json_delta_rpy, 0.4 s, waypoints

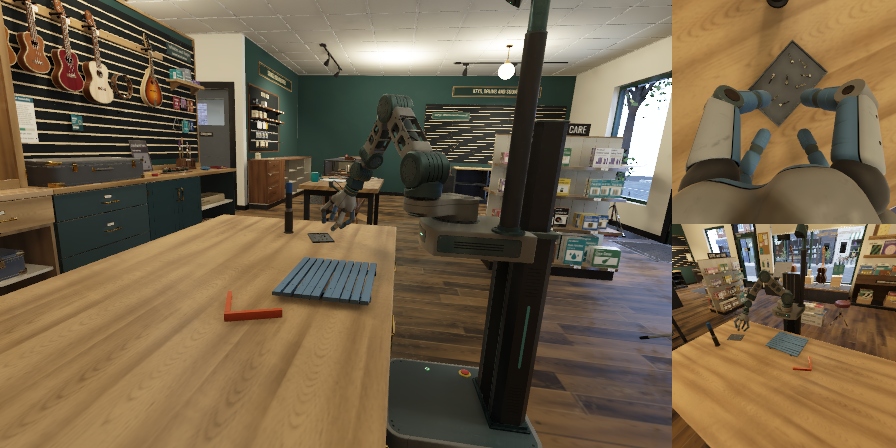R 518 -245 82, 45 -22 -87, -86 -36 -35, 59, tips 0 -36 159, 41 0 154, 0 41 154, -41 0 154. Base. Camera 289 1224 398, 14 -97 -21, -99 -15 4

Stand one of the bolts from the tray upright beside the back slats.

{"arm": {"grip": 0.03, "thumb": {"thumb_x": 0.0, "thumb_y": 34.9, "thumb_z": -1.1}, "index": {"index_x": -19.6, "index_y": 0.0, "index_z": -26.2}, "middle": {"middle_x": 0.0, "middle_y": -19.7, "middle_z": -26.2}, "ring": {"ring_x": 19.6, "ring_y": 0.0, "ring_z": -26.2}}}
